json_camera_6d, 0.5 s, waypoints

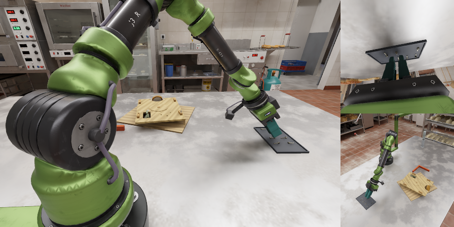R 343 57 523, 63 71 32, 3 -42 91, 13. Camera 314, -1 -90 -43
{"arm": {"position": [0.343, 0.057, 0.523], "rotation": [-0.780, 0.557, 0.284, 0.026, -0.425, 0.905], "gripper": 0.013}}

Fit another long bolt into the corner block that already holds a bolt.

{"arm": {"position": [0.344, 0.065, 0.528], "rotation": [-0.780, 0.558, 0.283, 0.025, -0.425, 0.905], "gripper": 0.013}}
